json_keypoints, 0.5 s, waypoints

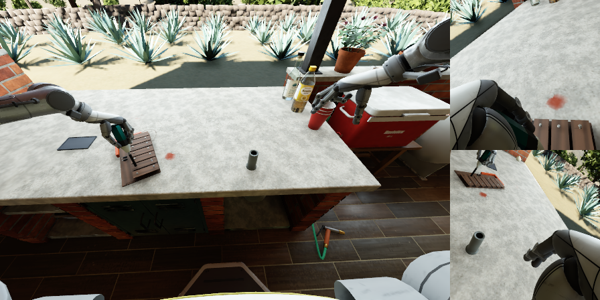R 539 -379 281, 0 0 -100, 64 77 0, 104, tips 9 -10 133, 26 112 135, 7 112 136, -11 43 71. L 592 382 140, -23 -9 -97, -83 54 14, 25, tips 15 -29 133, 25 -67 134, 7 -72 134, -11 -67 131. Base. Camera 134 -4 552, 69 -3 -72, -4 -100 0
{"right": {"points": [539.2, -378.4, 400.7, 499.1, -425.8, 280.9, 578.7, -331.2, 280.6], "thumb": [8.8, -9.8, 133.1], "index": [25.8, 112.3, 134.9], "middle": [7.1, 112.2, 135.7], "ring": [-11.1, 43.4, 71.1]}, "left": {"points": [619.7, 392.9, 256.1, 574.0, 394.1, 143.0, 610.8, 369.8, 136.6], "thumb": [15.1, -28.8, 133.0], "index": [25.4, -66.9, 134.3], "middle": [7.2, -72.1, 134.3], "ring": [-11.3, -66.9, 131.4]}, "base": [0.0, 0.0, 0.000]}

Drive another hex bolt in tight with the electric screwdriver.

{"right": {"points": [539.3, -378.0, 401.0, 499.4, -425.1, 281.0, 578.7, -330.7, 280.9], "thumb": [9.2, -9.8, 133.7], "index": [26.0, 112.4, 134.6], "middle": [7.1, 112.4, 135.6], "ring": [-11.1, 43.1, 70.3]}, "left": {"points": [641.7, 401.4, 257.7, 591.8, 394.9, 147.8, 616.1, 378.4, 141.8], "thumb": [6.1, -52.0, 125.9], "index": [23.7, -57.9, 131.7], "middle": [6.6, -59.9, 130.0], "ring": [-11.3, -67.3, 131.4]}, "base": [-0.1, -0.2, 0.000]}
